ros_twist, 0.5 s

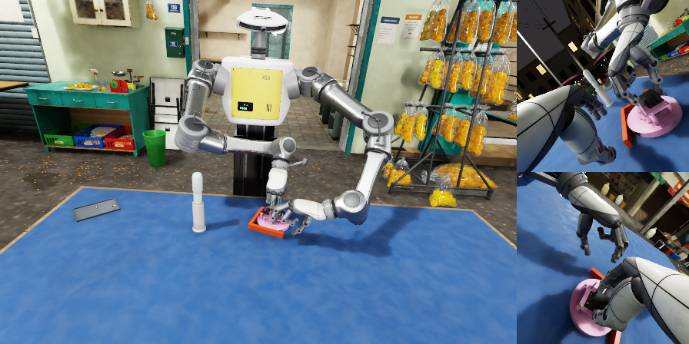R 494 112 55, 0 1 -100, 96 -27 0, 29, tips 15 27 134, 25 72 136, 7 72 135, -11 46 62. L 610 132 67, -9 -49 -87, 15 85 -50, 60, tips 12 -13 134, 26 -89 136, 7 -88 136, -11 -43 71. Base. Camera 1391 39 628, -90 -1 -43, -3 100 5

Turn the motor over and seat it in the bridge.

right_twist: {linear: {x: 0.000, y: 0.000, z: 0.000}, angular: {x: 0.00, y: 0.00, z: 0.00}}
right_gripper: {position: 0.014}
right_thumb: {thumb_x: 0.000, thumb_y: 0.000, thumb_z: 0.000}
right_index: {index_x: 0.000, index_y: 0.000, index_z: 0.000}
right_middle: {middle_x: 0.000, middle_y: 0.000, middle_z: 0.000}
right_ring: {ring_x: 0.000, ring_y: 0.000, ring_z: 0.000}
left_twist: {linear: {x: 0.000, y: 0.000, z: 0.000}, angular: {x: 0.00, y: 0.00, z: 0.00}}
left_gripper: {position: 0.060}
left_thumb: {thumb_x: 0.000, thumb_y: 0.000, thumb_z: 0.000}
left_index: {index_x: 0.000, index_y: 0.000, index_z: 0.000}
left_middle: {middle_x: 0.000, middle_y: 0.000, middle_z: 0.000}
left_ring: {ring_x: 0.000, ring_y: 0.000, ring_z: 0.000}
cmd_vel: {linear: {x: 0.000, y: 0.000}, angular: {z: 0.000}}
